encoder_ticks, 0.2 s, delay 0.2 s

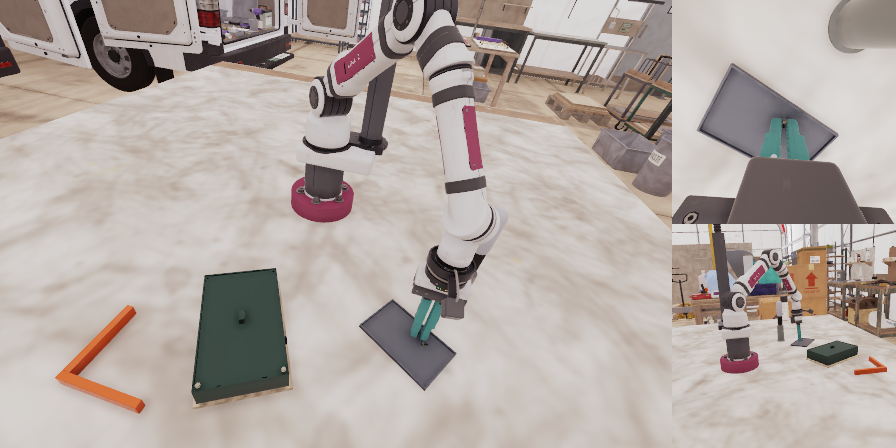R joints -40 47 97 -15 39 -140, 344 277 780, 7 -1 -100, 9 100 0, 6. Camera 697 155 1258, -78 -12 -62, -23 97 10
1588,2587,3147,1876,2487,454,6

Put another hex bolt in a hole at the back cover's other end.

1586,2569,3148,1873,2508,447,0
